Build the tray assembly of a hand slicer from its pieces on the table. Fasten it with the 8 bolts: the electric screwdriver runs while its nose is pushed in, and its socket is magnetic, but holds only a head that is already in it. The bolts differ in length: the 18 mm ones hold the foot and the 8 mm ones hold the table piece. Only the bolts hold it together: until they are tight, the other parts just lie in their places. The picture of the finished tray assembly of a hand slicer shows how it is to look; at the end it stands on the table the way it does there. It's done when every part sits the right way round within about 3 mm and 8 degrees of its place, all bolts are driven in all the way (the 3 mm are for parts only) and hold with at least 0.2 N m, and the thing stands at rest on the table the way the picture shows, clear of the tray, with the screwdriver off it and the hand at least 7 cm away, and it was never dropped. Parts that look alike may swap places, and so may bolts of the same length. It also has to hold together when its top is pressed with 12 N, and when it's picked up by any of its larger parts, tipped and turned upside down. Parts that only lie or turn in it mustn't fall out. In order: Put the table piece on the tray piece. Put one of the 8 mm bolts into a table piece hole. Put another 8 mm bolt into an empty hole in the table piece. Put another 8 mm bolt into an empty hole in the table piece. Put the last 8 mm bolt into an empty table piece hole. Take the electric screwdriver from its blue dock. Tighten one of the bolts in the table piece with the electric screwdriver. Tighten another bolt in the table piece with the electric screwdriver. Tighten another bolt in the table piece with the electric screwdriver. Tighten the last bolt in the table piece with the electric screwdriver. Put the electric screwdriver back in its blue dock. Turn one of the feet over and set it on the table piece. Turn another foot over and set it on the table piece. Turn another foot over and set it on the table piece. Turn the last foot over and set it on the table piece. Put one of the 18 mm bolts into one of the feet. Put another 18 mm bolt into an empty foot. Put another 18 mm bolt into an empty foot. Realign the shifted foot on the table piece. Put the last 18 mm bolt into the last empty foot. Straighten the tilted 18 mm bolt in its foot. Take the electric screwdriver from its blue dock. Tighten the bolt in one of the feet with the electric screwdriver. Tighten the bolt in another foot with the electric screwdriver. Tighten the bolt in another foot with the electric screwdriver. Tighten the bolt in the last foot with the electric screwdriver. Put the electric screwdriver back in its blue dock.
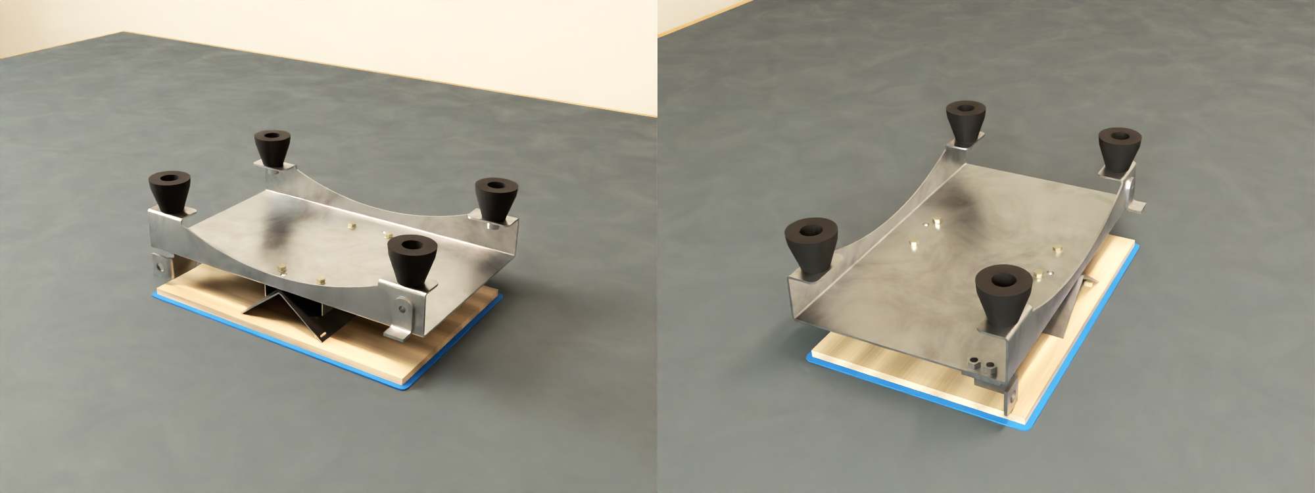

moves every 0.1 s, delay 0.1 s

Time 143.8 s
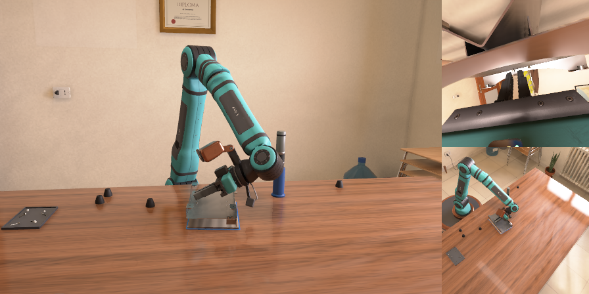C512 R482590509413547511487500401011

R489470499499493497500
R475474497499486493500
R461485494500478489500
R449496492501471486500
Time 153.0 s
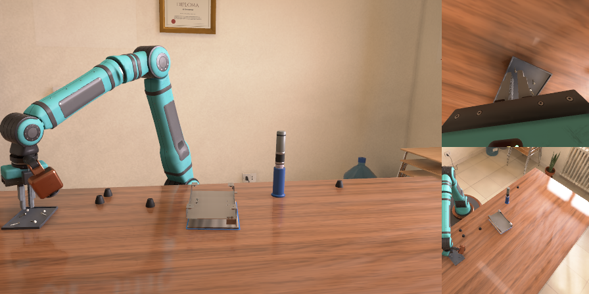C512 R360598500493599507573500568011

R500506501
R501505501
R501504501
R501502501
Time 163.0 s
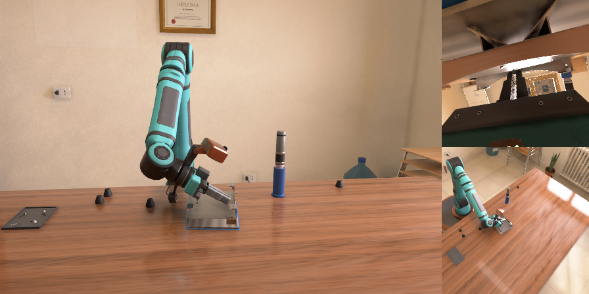C512 R507590501587549502499499600006

hold
R500500502
hold
hold
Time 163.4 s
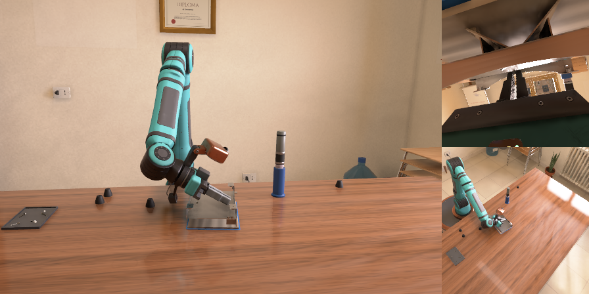C512 R507590501587549502499499600006

hold
hold
hold
hold
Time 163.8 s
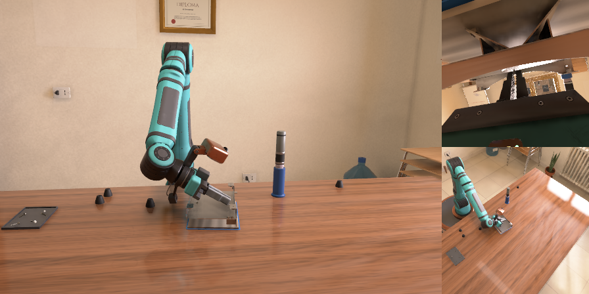C512 R507591501587549501499499600006

hold
hold
hold
hold
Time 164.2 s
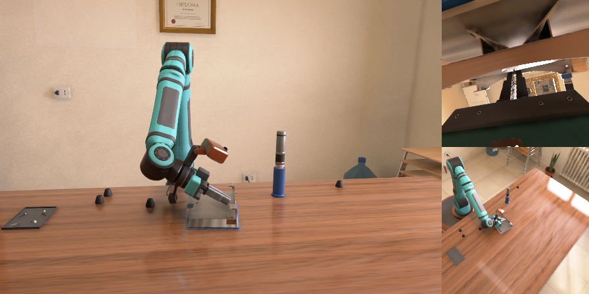C512 R507591501587549501499499600006

hold
hold
hold
hold
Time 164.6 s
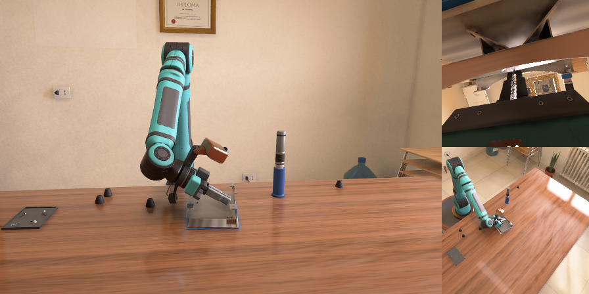C512 R507591501587549501499499600006

hold
R500499501500500500514
R500499501500500500505
hold
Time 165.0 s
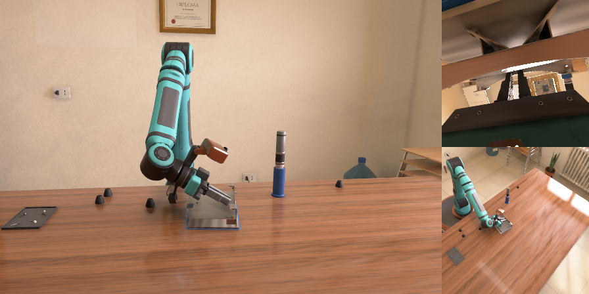C512 R507591501587549501499499600018

hold
hold
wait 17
R500495501
R499490501
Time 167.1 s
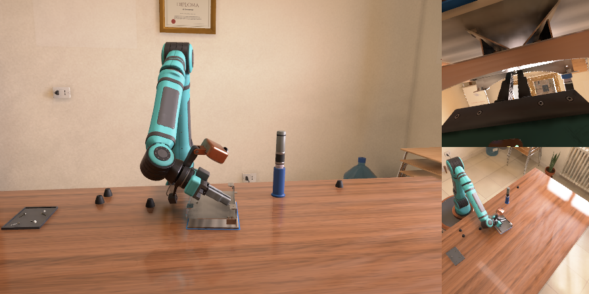C512 R507591501587549501499499600011

R496480501500500501500
R490472501500501503500
R475474501500504506500
R458483501500507511500
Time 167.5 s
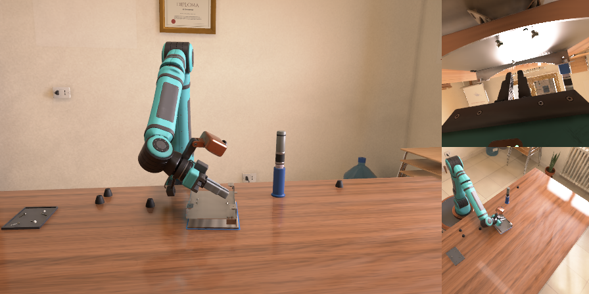C512 R505584500586551501500499600011

R444495501500509514500
R438501501501510516500
R435504502502510516500
R433505502502511517500
